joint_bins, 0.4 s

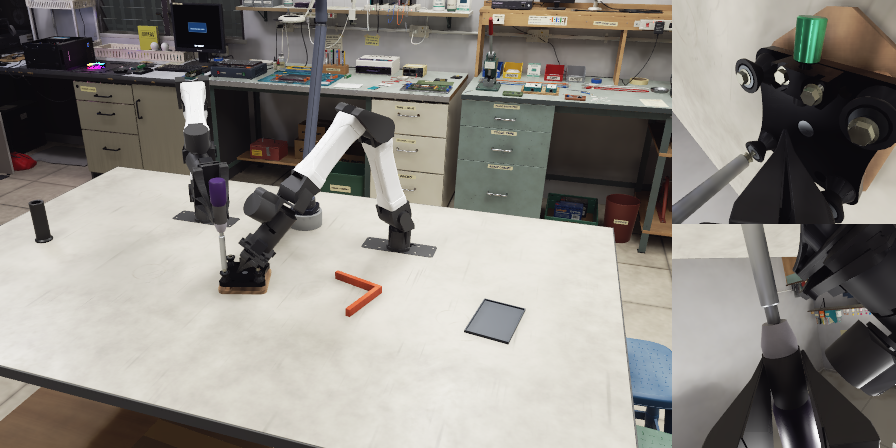R joints 32 -8 130 -20 77 -2, 423 -35 198, 70 69 -19, -70 71 1, 31. L joints 35 17 114 10 75 52, 382 -16 43, 35 -55 -76, -9 78 -61, 0. Camera 1578 656 777, -86 -30 -41, -33 94 -1

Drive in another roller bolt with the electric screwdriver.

128 126 128 128 128 128 71 128 128 128 128 128 128 0
